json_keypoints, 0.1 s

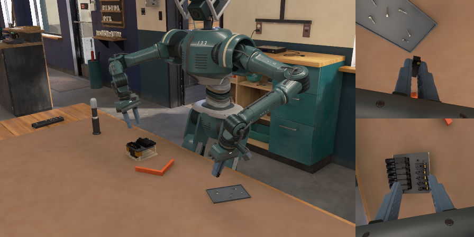R 417 -85 173, -14 20 -97, 98 15 -11, 42. L 378 414 105, 8 -32 -94, 100 -2 10, 10. Base. Camera 1211 1233 722, -59 -74 -33, -77 63 -3
{"right": {"points": [433.9, -109.1, 289.5, 387.0, -90.0, 176.4, 448.0, -81.0, 169.6]}, "left": {"points": [367.9, 451.6, 218.1, 393.2, 413.3, 106.2, 362.9, 413.9, 103.3]}, "base": [0.0, 0.0, 0.000]}

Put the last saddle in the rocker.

{"right": {"points": [435.9, -101.9, 306.6, 385.6, -78.7, 195.7, 446.2, -67.7, 187.9]}, "left": {"points": [368.0, 411.5, 227.6, 389.6, 361.9, 120.0, 369.9, 364.8, 116.7]}, "base": [0.1, 0.0, 0.000]}
